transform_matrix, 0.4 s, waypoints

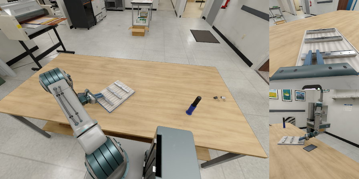R 342 -493 47, -47 -78 -41, -85 52 0, 14. Base. Head -80 47. Camera -62 71 784, 12 -67 -73, -98 -17 0
matrix: -0.213 -0.855 -0.473 0.342 -0.355 0.519 -0.777 -0.493 0.910 0.002 -0.415 0.047; gripper: 0.014
base: 0.000 0.000 0.000
head: -1.395 0.816

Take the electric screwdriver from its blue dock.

matrix: -0.226 -0.866 -0.446 0.345 -0.380 0.500 -0.778 -0.486 0.897 -0.007 -0.442 0.071
